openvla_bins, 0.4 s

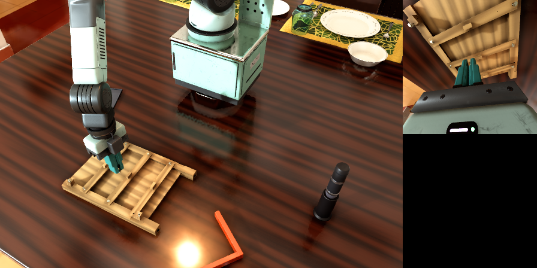R -227 86 937, 9 75 66, 63 -55 55, 6. Camera 813, 0 -70 -71

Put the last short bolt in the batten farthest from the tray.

150 171 94 107 127 81 0
